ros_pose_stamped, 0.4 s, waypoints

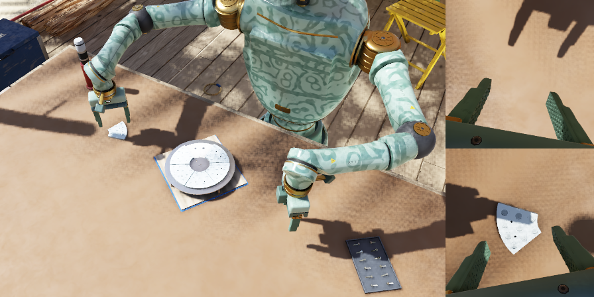R 529 -455 56, 0 0 -100, 70 -72 0, 82. L 579 208 77, 0 -1 -100, 83 56 -1, 73. Base. Camera 1157 340 976, -57 -34 -75, -51 86 0
right_pose: {position: {x: 0.5292, y: -0.4553, z: 0.0558}, orientation: {x: 0.927, y: 0.375, z: -0.001, w: 0.002}}
right_gripper: {position: 0.0815}
left_pose: {position: {x: 0.5788, y: 0.2081, z: 0.0766}, orientation: {x: 0.467, y: 0.884, z: -0.004, w: 0.001}}
left_gripper: {position: 0.0727}
base: {forward: 0.0000, left: 0.0000, turn_left: 0.000}

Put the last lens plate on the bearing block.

right_pose: {position: {x: 0.5288, y: -0.4553, z: 0.0136}, orientation: {x: 0.927, y: 0.375, z: 0.003, w: -0.003}}
left_pose: {position: {x: 0.5789, y: 0.2083, z: 0.0764}, orientation: {x: 0.467, y: 0.884, z: -0.004, w: 0.001}}
